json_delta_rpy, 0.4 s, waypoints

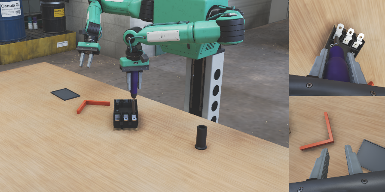R 480 -324 937, 57 33 -75, 50 -86 0, 30. L 566 111 957, 0 0 -100, 86 -50 0, 35. Camera 1588 1117 1479, -68 -63 -37, -68 73 1

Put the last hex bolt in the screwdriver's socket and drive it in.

{"left": {"position": {"x": -1.9, "y": 0.7, "z": -0.4}, "grip": 0.00}}
